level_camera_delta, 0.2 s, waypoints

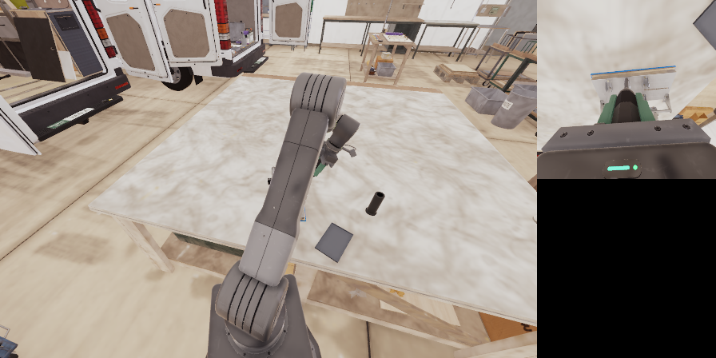R 205 584 681, -38 92 -1, -4 -2 -100, 32. Base. Camera 736, 0 68 73, 100 0 0

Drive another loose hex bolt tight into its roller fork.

R500501499499500499468 B500500500
